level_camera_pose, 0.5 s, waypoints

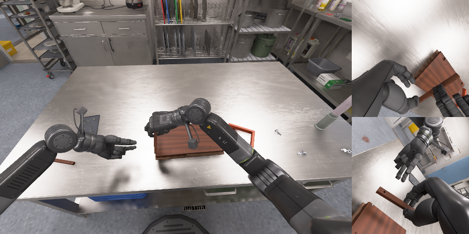R -81 483 345, -28 92 27, -96 -25 -13, 7, tips 15 36 124, 24 58 126, 6 58 125, -10 43 56, -22 42 51. L -164 483 296, 97 23 12, 25 -93 -27, 26, tips 15 -26 124, 23 -67 125, 6 -67 125, -10 -40 66, -21 -39 59. Base. Camera 604, 0 74 67, 100 0 0
R480621336472592527404475487007t500500500i500500500m500500500r500500500l500500500 L459621324597523512525407473026t500500500i500500500m500500500r500500500l500500500 B500500500

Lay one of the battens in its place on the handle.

R487617343486598513401487490000t501510497i499494498m499496498l501499501 L441614326597522512525407473026i500501500
